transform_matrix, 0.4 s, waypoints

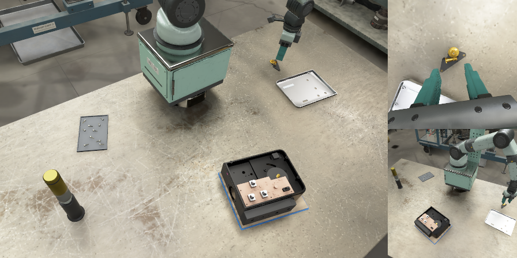R 88 442 64, 0 0 -100, -53 85 0, 44. Camera 662 -489 829, -46 40 -80, 57 82 8
matrix: -0.846 -0.533 0.003 0.088 -0.533 0.846 0.003 0.442 -0.004 0.001 -1.000 0.064; gripper: 0.044

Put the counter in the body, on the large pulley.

matrix: -0.846 -0.533 0.003 0.089 -0.533 0.846 0.004 0.442 -0.005 0.001 -1.000 0.018
